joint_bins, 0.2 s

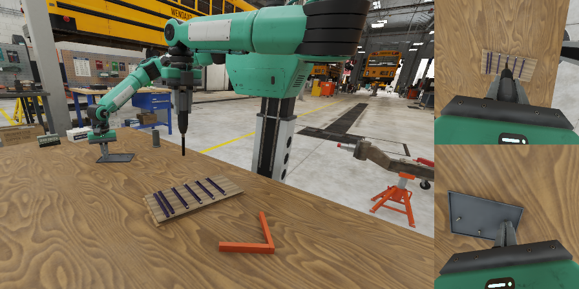R joints 58 63 -90 74 -97 59 -58, 554 -546 775, 0 0 -100, 95 -32 0, 2. L joints 83 11 -86 102 -96 94 -16, 483 -63 1054, 0 0 -100, -96 28 0, 30. Torso joints 725. Base. Camera 887 406 1155, -74 -59 -33, -64 77 4

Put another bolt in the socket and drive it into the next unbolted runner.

128 128 128 128 128 128 128 0 128 128 128 128 128 128 128 46 128 128 128 128
